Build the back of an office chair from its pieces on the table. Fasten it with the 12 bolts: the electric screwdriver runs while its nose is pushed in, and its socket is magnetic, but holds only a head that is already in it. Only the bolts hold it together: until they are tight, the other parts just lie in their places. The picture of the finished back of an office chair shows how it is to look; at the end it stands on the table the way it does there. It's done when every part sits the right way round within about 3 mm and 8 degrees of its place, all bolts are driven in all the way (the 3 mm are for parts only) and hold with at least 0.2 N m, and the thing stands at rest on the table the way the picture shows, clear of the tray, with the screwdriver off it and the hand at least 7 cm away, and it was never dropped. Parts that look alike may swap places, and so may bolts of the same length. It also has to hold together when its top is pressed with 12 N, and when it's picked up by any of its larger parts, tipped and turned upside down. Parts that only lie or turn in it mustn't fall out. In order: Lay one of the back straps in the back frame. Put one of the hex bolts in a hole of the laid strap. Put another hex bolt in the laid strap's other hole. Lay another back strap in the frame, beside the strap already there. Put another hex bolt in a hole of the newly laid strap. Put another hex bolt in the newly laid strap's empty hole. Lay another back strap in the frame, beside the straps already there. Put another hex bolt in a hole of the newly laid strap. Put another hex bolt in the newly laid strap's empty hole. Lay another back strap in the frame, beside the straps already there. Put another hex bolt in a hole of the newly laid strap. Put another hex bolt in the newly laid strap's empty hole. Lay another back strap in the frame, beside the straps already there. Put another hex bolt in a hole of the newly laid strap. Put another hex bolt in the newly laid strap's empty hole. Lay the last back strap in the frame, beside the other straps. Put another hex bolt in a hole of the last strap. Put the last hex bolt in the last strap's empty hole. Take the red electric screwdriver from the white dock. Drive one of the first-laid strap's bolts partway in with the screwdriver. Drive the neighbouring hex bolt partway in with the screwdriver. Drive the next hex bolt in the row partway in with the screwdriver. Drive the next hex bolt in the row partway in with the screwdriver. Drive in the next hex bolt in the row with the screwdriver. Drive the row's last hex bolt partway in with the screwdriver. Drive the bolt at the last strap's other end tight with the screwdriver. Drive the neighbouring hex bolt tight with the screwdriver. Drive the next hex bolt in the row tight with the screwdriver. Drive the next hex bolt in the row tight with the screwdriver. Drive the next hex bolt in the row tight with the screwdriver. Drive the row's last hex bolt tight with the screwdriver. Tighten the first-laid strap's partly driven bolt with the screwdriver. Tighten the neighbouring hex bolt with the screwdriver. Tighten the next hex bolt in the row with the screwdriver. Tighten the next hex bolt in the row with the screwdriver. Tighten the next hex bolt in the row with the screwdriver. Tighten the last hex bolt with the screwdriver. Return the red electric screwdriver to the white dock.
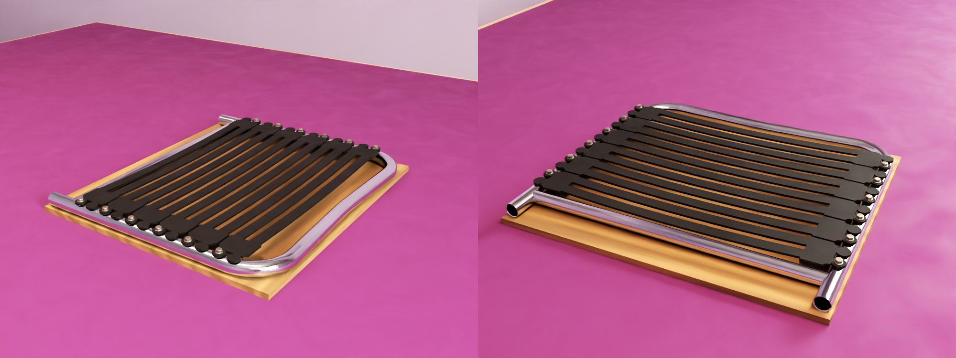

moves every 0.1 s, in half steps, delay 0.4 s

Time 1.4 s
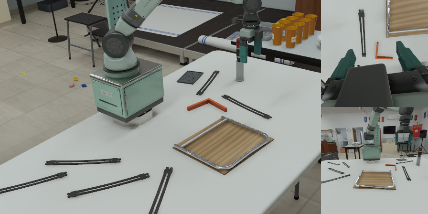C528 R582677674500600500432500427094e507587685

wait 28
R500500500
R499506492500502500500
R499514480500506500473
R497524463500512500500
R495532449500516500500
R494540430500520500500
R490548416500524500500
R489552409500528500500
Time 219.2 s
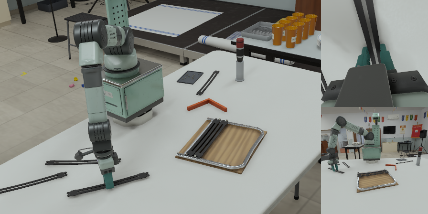C528 R434747574500600500527500404026e433616614

R580466520500550500500
R587476525500554500500
R587486527500554500500
R589490527500554500500
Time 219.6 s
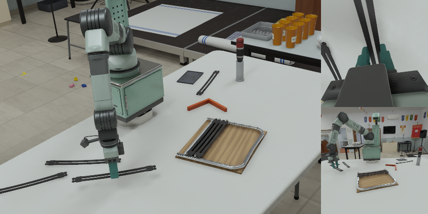C528 R442737576500600500509500400026e439608617

R585496526502554500500
R583500526500554500500
R583502528500556500500
R582502532500556500500
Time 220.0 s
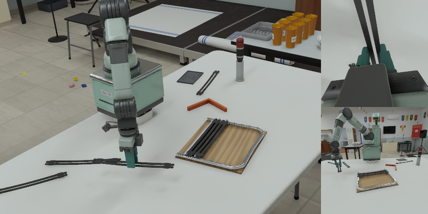C528 R459731581500600500471500404026e456602622

R580502534500554500500
R578502537500554500500
R577500539500554500500
R581500542500556500500
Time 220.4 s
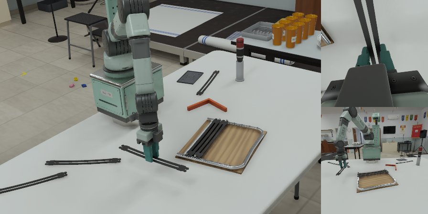C528 R479731588500600500432500427026e476601628

R581498542500556500500
R579496540500554498500
R579492538500554498500
R579490540500554500500
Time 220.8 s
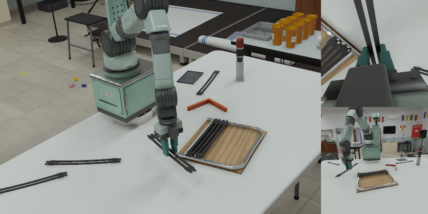C528 R496731596500600500409500459026e491602637

R577490541500554500500
R579488544500554500500e559510571
R573488541500552500500
R562492533500546500500
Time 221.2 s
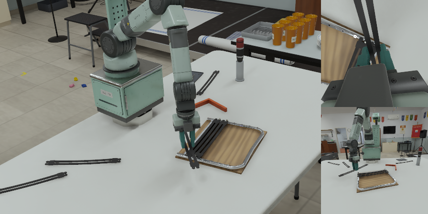C528 R513730604500600500400500499026e504603648

R545494525500534500500
R534494517500522500500
R521496511500512500500
R507500505500506500500
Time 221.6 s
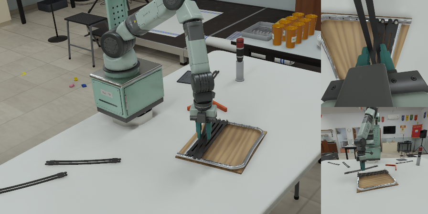C528 R529728613500600500407500537026e515605662

hold
hold
hold
hold
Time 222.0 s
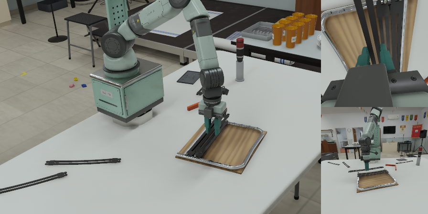C528 R535727616499600500413500550026e517606666

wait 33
R503504507
R508512513
R515522524
R518530533
R523536540
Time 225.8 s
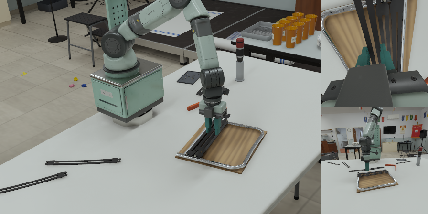C528 R535727616500600500414500550026e517606666

R524540542
R519538535
R516536527
R510528516
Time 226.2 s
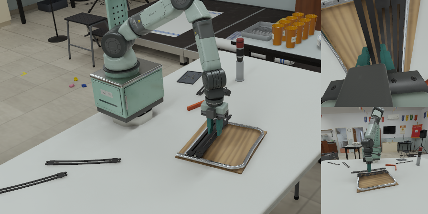C528 R537731621499600500413499550026e519608668

R505520507
R502514502
R500510500
hold
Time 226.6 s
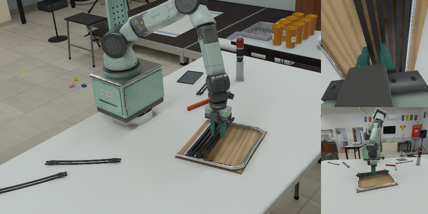C528 R542739628499600500414499550026e523613670

hold
hold
hold
hold
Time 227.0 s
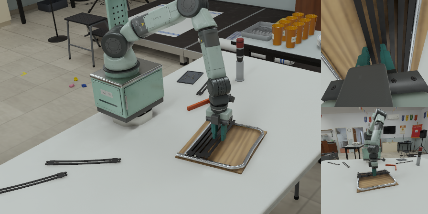C528 R542743629499600500414500550026e524615669

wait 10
R500502500
R502508500
R502512500
R500510500
hold
R500500500
hold
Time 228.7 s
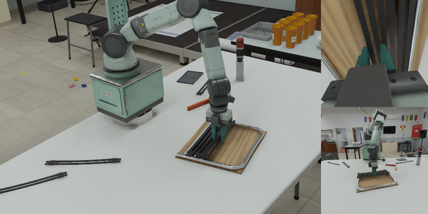C528 R542743629500600500414500550026e524616669

hold
R500500500500500500515
R500500500500500500506
hold
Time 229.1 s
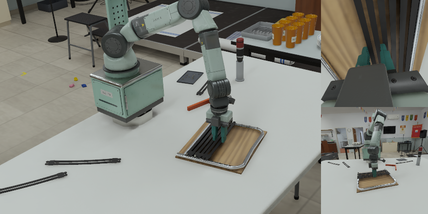C528 R543745629500600500414500550026e525617669

hold
hold
hold
hold
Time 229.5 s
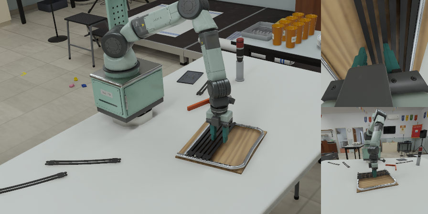C528 R543745629500600500414500550037e525617669

hold
hold
hold
hold
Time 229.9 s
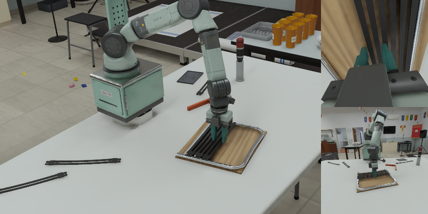C528 R543745629500600500414500550032e525617669

hold
hold
hold
hold
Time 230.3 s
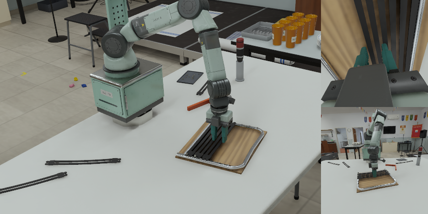C528 R543745629500600500414500550032e525617669

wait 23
R500494502
R499484504500498500500
R503466507500494500500
R508450511500488500500
R515434520500480500500
R518422527500472500500
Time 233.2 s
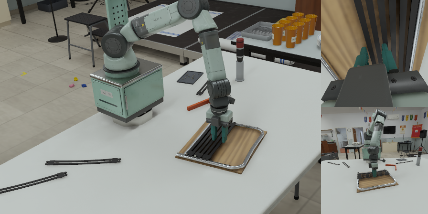C528 R543744629500600500414500550032e525617669

R523412534500466500500
R527406536500462500500
R527406538500460500500
R527406540500458500500
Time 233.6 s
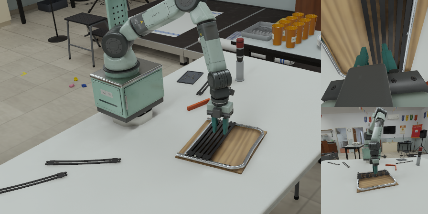C528 R544734632500600500409500543032e522609674

R524406542500456502500
R524408544500454502478
R525412548500452500500
R525418550502450500500
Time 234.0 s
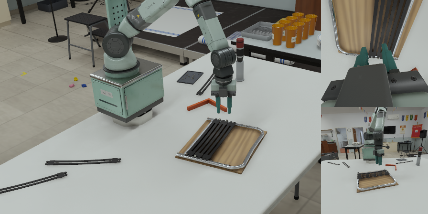C528 R549715639500600500401500517032e515596683

R525432552502450502500
R526442556500448500500
R526454560500446500500
R523464562500444500500
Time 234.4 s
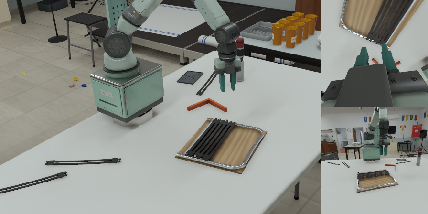C528 R555695649500600499401500483025e506586690

R520474561500444500500
R516482561500444500500
R516492561500444500500e497498518
R515498563500444500500
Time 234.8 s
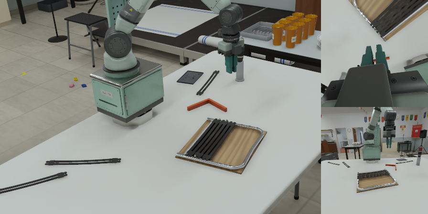C528 R560683661500600500415500447010e500580694

R515500565502444500500
R513498564500444500500
R510500568500442500500
R508500568500442500500
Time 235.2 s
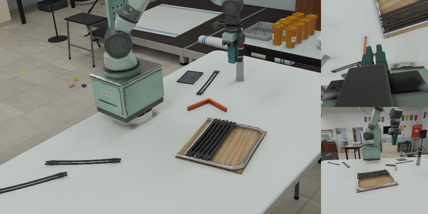C528 R564678675500600499448499415010e497579699

R507500566500444500500
R505500565500446500500
R503500567500444500500
R500502569500444500500
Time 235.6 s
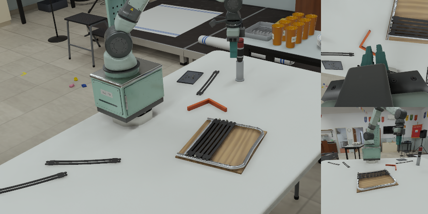C528 R566678687500600499483499402010e497578700

R498502570500442500500
R494500568502444500500
R493498564502444500500
R493496566500444500500
